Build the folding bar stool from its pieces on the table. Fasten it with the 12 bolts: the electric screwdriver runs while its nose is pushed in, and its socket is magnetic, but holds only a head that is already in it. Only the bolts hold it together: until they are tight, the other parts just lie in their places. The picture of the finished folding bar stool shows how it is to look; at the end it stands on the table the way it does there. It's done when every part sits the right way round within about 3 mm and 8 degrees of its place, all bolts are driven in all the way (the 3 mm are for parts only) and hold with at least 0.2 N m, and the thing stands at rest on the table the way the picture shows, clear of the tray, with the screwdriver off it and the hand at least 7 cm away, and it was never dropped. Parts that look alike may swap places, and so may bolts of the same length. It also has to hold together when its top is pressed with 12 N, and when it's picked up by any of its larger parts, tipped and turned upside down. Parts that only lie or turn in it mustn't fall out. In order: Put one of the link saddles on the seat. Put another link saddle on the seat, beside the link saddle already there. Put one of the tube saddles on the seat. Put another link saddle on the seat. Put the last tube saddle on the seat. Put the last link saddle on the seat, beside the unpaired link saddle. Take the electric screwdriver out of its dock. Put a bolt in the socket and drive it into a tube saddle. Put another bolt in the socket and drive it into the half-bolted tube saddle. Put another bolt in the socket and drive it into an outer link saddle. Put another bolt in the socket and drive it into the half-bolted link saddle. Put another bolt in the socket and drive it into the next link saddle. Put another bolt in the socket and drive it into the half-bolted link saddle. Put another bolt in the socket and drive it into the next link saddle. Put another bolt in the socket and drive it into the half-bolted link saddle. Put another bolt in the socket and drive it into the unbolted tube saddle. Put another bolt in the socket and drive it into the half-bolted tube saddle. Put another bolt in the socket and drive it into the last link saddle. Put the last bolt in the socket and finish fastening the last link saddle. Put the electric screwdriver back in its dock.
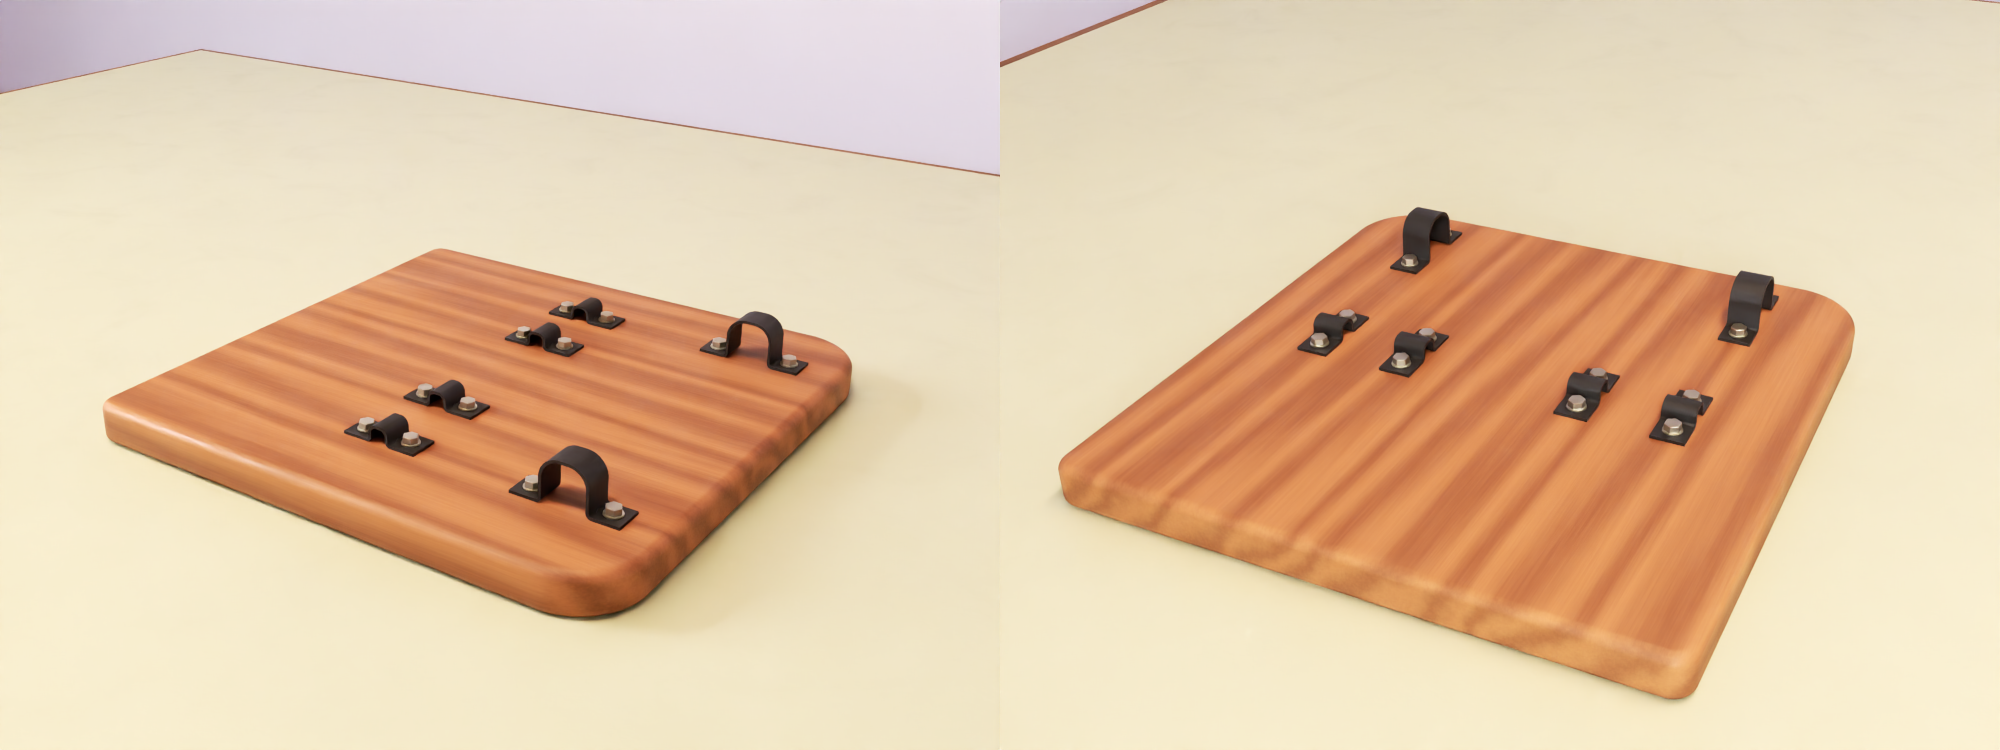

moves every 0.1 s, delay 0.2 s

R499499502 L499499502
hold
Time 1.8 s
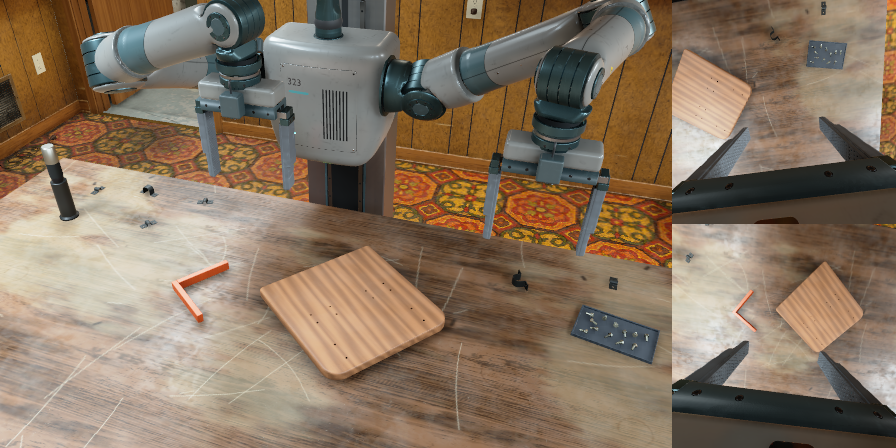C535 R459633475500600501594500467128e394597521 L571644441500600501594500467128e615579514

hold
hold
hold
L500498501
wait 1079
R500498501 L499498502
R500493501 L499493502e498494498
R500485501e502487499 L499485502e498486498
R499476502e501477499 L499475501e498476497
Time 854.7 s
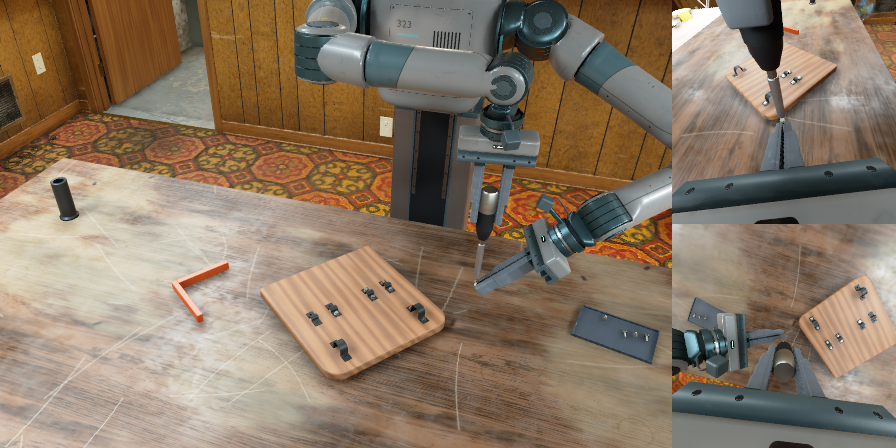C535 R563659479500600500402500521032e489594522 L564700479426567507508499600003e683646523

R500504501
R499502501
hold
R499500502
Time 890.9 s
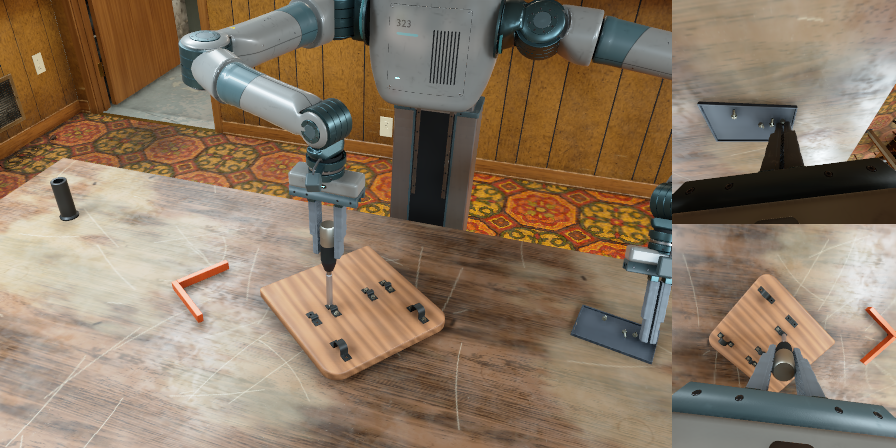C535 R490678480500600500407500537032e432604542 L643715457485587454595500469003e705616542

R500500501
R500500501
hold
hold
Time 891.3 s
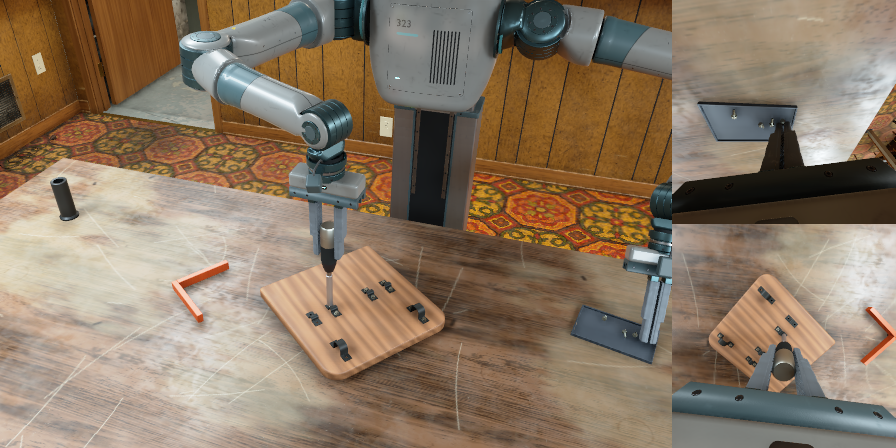C535 R491678480500600500407500537032e432604542 L643715457485587454595500469003e705616542

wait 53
R499500501 L500496501
R499501501 L499489501
R499503501 L498479501500499500500
R499504501 L494468503501498499500
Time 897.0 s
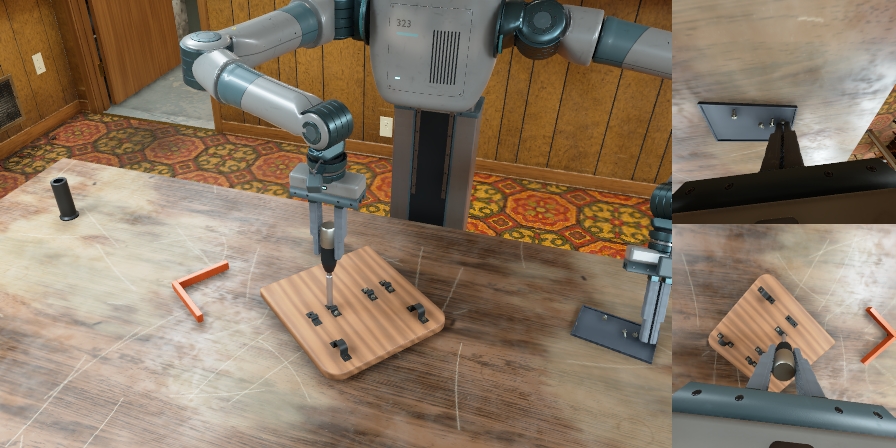C535 R491678480499600500407499537032e432604542 L643715457485587454595500469003e705616542

R499505501 L486463504505493498500
R499505501 L472467506510486498500
R499505501 L460475509516479497500
R499505501 L452485511521472497500
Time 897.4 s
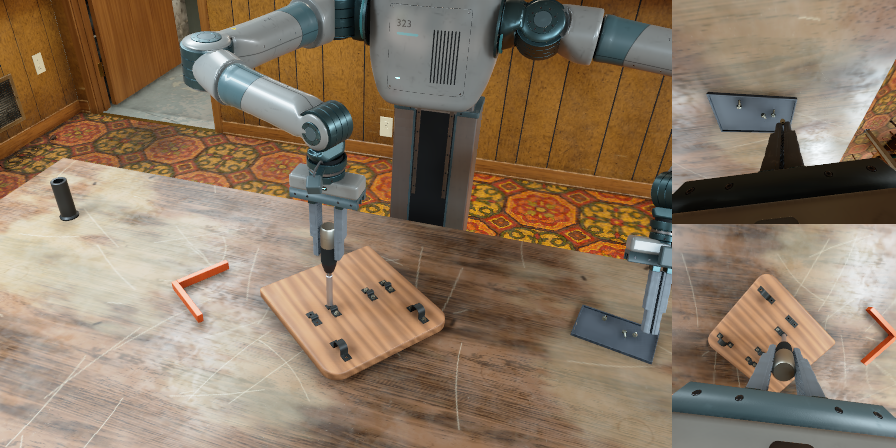C535 R491679480500600501407499537032e432604542 L642708457486588454596500471003e706613543

R499505501 L449491513524469498500e454543439
R499505501 L447495515526466500500
L445495517526465502500
R499505502 L444495518526465504500
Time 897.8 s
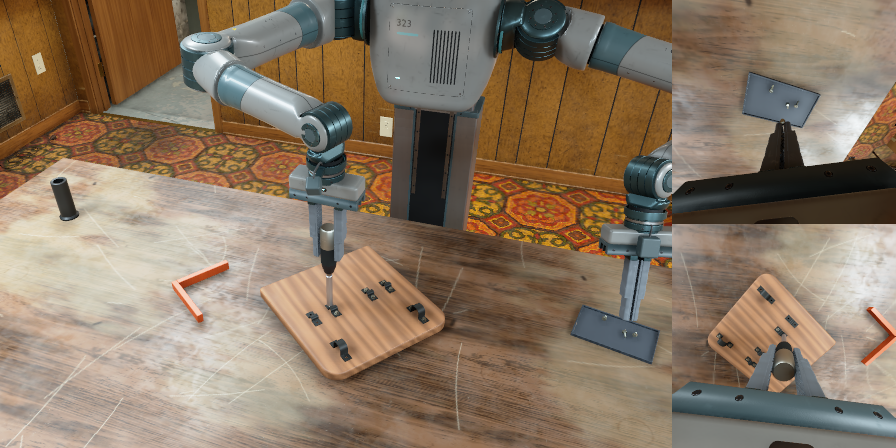C535 R490679480500600501407500537032e432605542 L629702460498595469600501495003e698623531

L444495519526466506500
R499505502 L444495519525466509500
L444494519524466511500
L444495520522465514500
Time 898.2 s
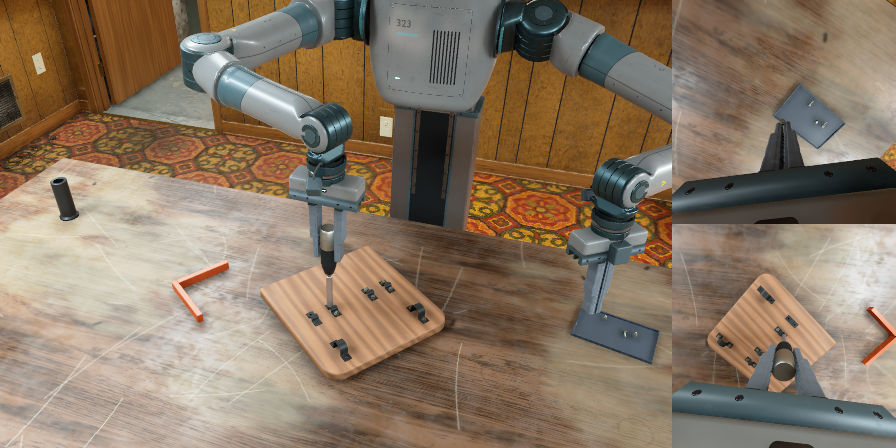C535 R490680480500600501407500537032e432605542 L613701465501600496595500532003e683633516

L444495520521465516500e483515491
L443496519519465518500
L443496518518465520500
R499504501 L443496517516465522500
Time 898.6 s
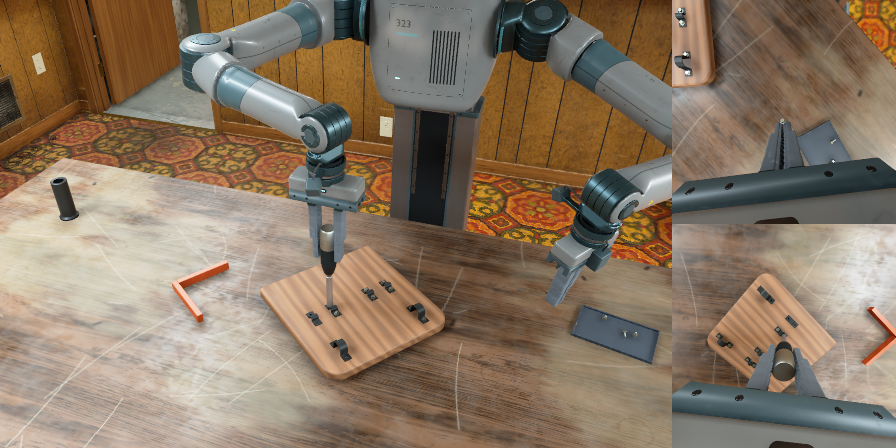C535 R490680480500600501407500537032e432605542 L597700471486597518578499563003e674639510

L446497515514465523500
L450498513511465524500
L456499510509466524500
L464500507506468523500
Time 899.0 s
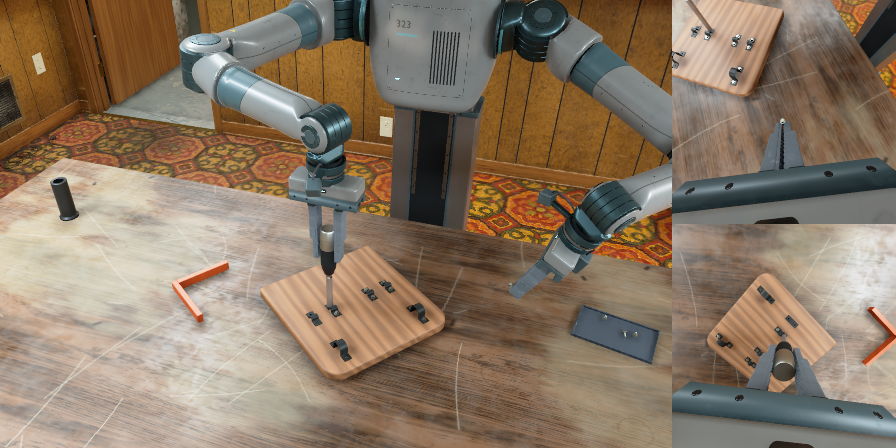C535 R490680480500600501407500537032e432605542 L582700475463589525554499584003e674643512

L472499505504473520500
L480499503502481515500
L487499502501488510500
L492499501500494505500
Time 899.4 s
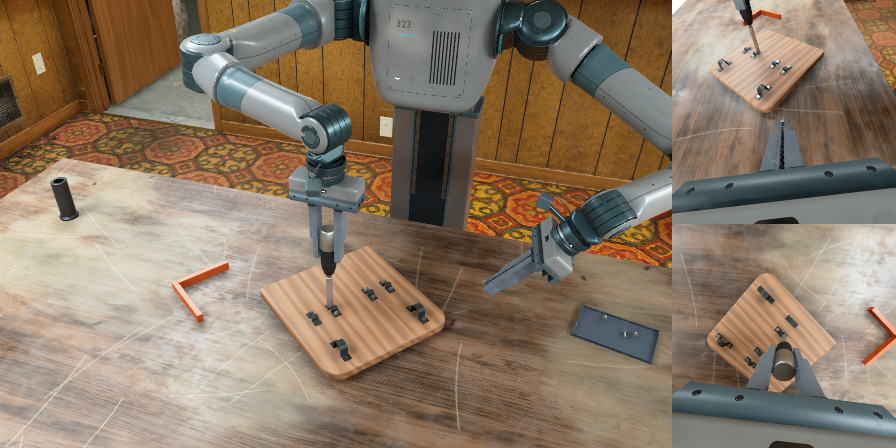C535 R490680480500600501407500537032e432605542 L568700479434574513518499598003e680648521

hold
hold
hold
hold
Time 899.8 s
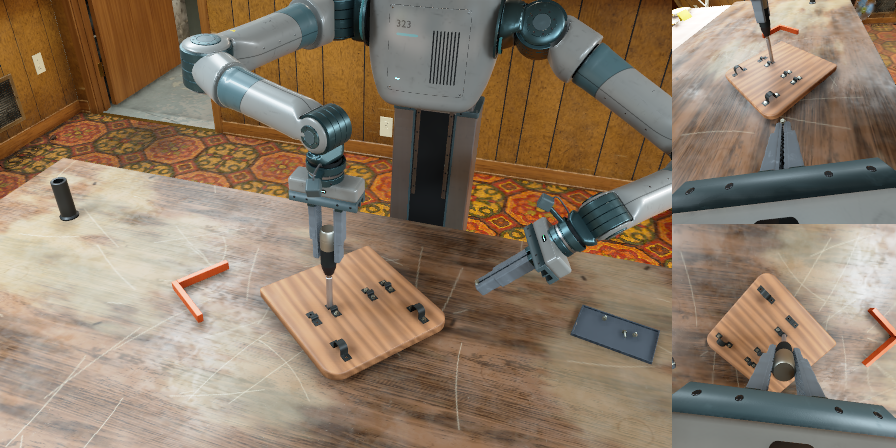C535 R490680480500600501407500537032e432606542 L564700479427568507508499600003e683650524

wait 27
R499501501
R500497501
R500490502
R500483502
R500475502
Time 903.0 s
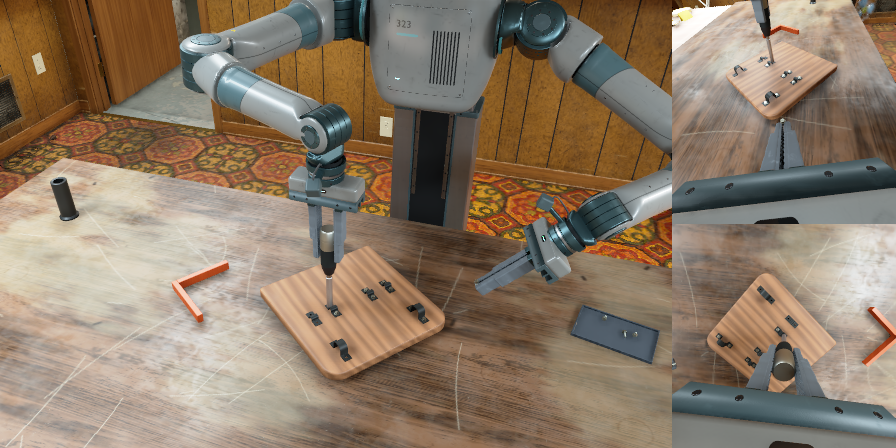C535 R490680480500600501407500537032e432605542 L564700479427568507508499600003e683650524

R499466502
R499469503
R500475503
R499483502
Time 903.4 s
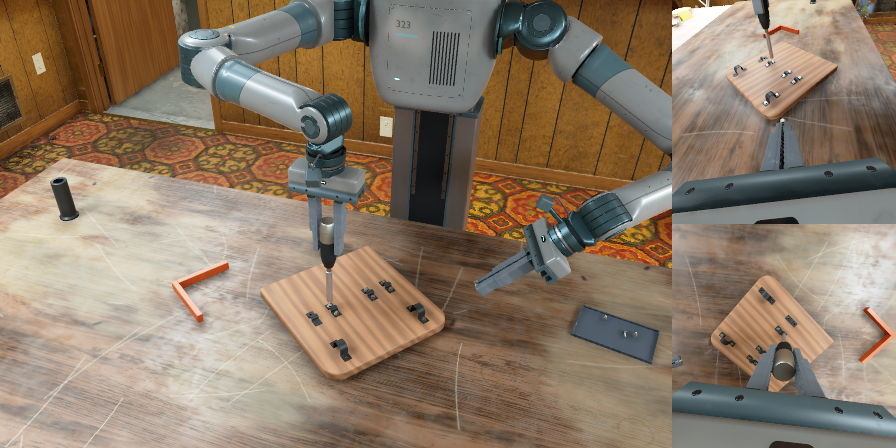C535 R490674480500600500407500537032e432602542 L564700479427568507508499600003e683650524

R500489501
hold
hold
hold
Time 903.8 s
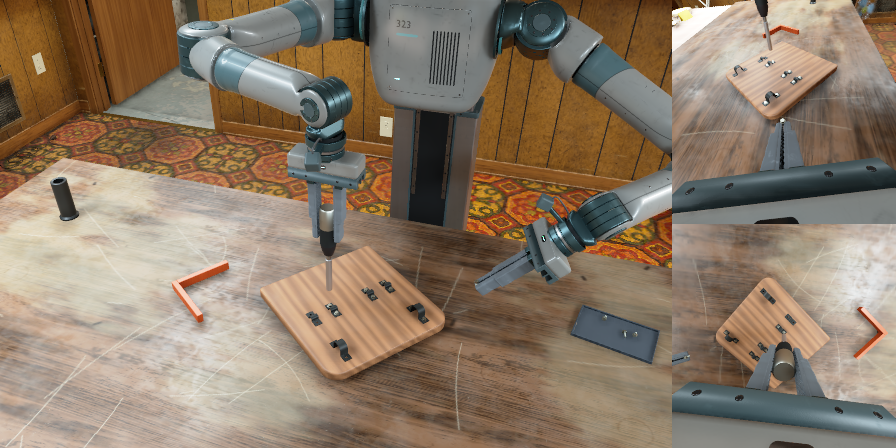C535 R490668481500600500407500537032e432599542 L564700479427568507508499600003e683650524

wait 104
R507497501
R518495500500501500500
R535491500500502500500
R549488499500503500500
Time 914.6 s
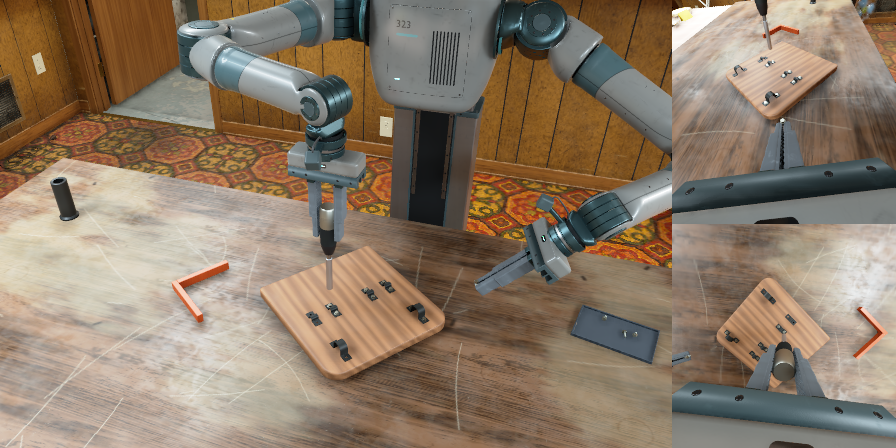C535 R491668481500600501407500537032e432599542 L564700479427568507508499600003e683650524

R560486499499504500500
R566484500499505500500
R568483501499506500500
R569482503500506500500
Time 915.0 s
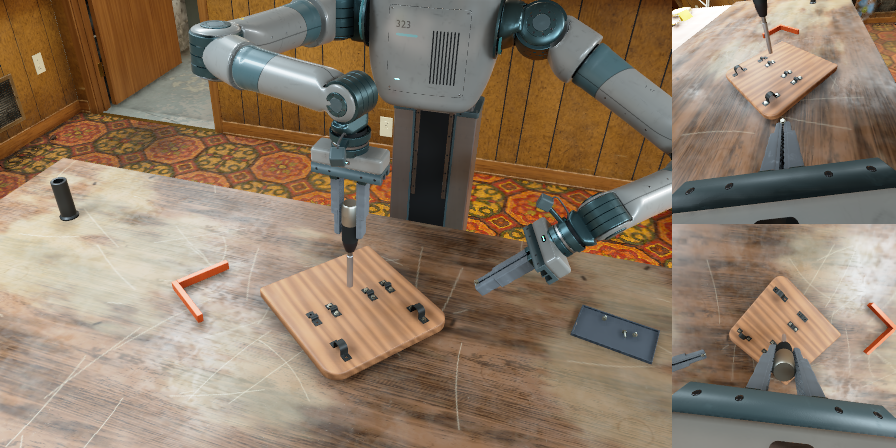C535 R501666480500600501408499539032e440597537 L564700479427568507508499600003e683650524

R570482503500505500500
R571482503500505499500
R571483502499505499500
R571485502499506499500
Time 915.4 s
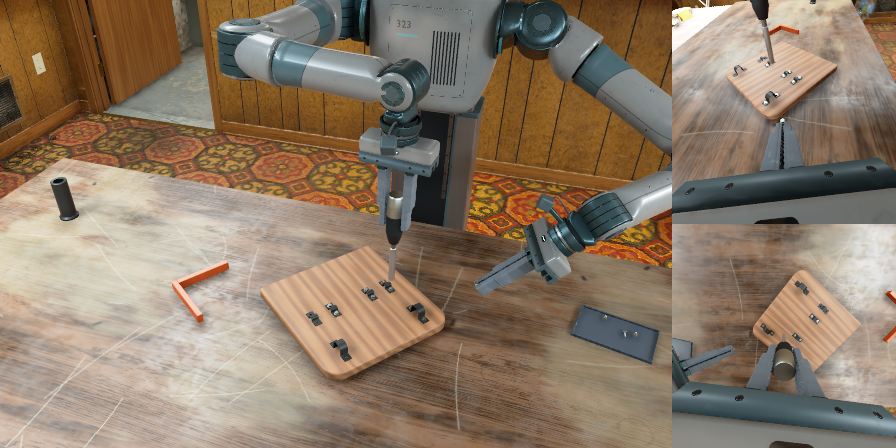C535 R524661480499600501411499545032e455594529 L564700479427568507508499600003e683650524

R567488502499505500500
R563491502500505500500
R553496502500504500500
R543502502500504499500
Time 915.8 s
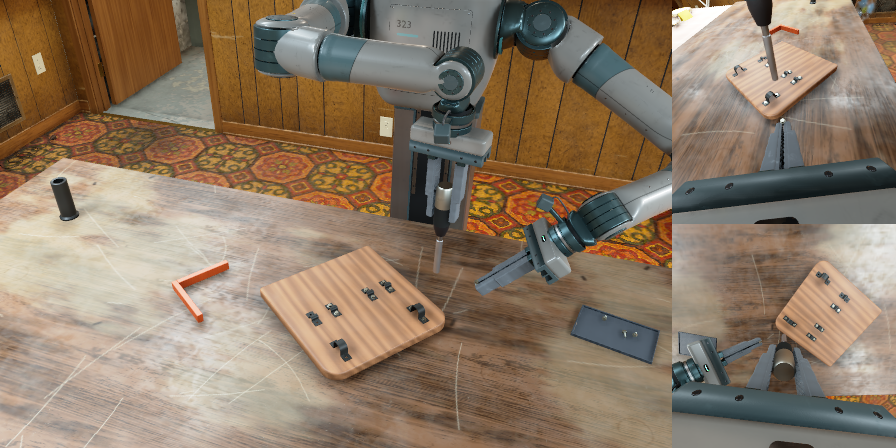C535 R545656479500600500413500550032e473591524 L564700479427568507508499600003e683650524

R530506502
R519508501
R510506501
R505503501499500500500
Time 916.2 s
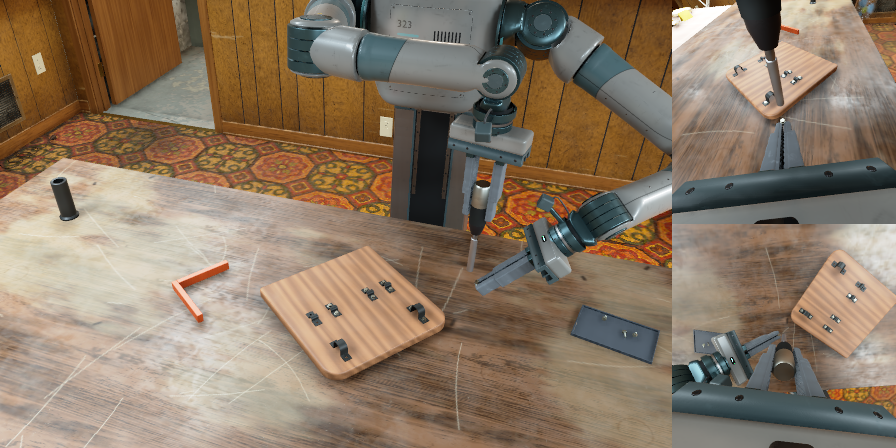C535 R560657479500600501416499554032e487591522 L564700479427568507508499600003e683650524

hold
hold
hold
hold
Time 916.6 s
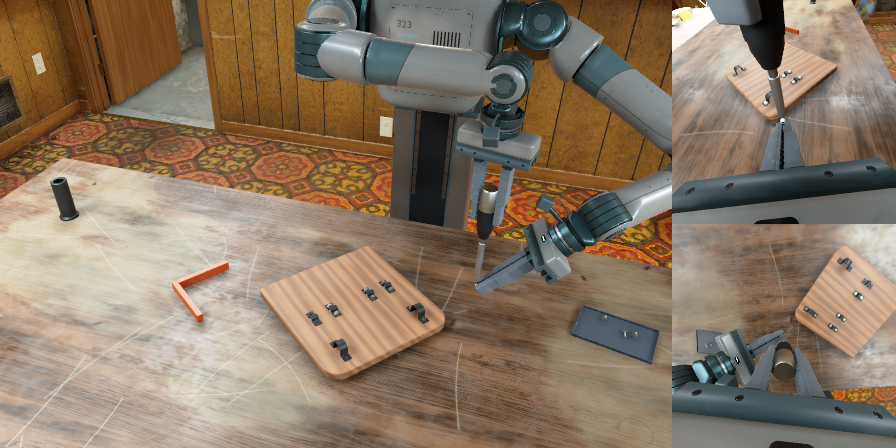C535 R563659479500600500416500554032e489592522 L564700479427568507508499600003e683650524

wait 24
R499499502
R499503502
R499507501
R499509501
R499509501
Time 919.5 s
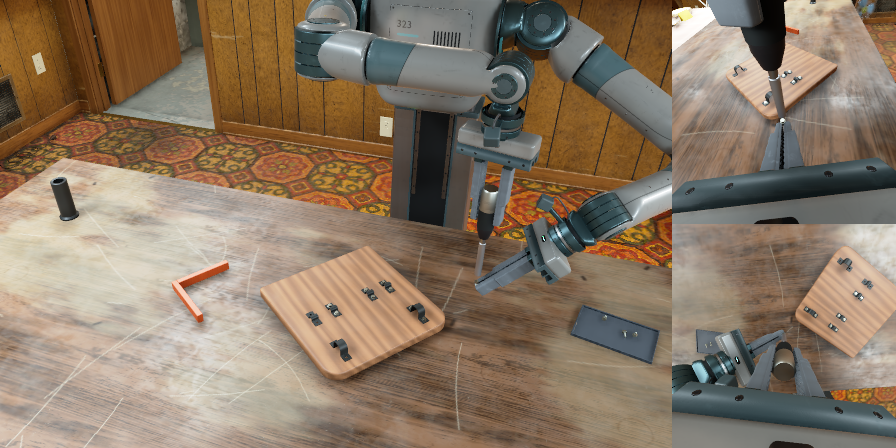C535 R563659479500600500416500554032e489592522 L564700479427568507508499600003e683650524

hold
R500503501
R499501501
hold
